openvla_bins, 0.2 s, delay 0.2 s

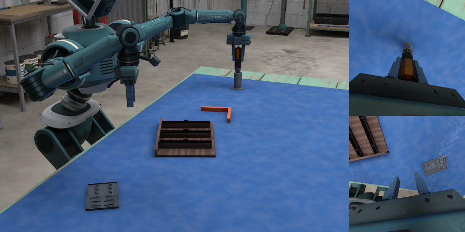R -137 -49 1487, 2 93 37, -1 37 -93, 40. L 313 -283 2312, 2 93 36, 96 9 -28, 32. Base. Camera 747, -1 -93 -37

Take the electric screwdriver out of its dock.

144 155 119 128 112 122 92 128 109 121 128 128 128 0 128 128 128
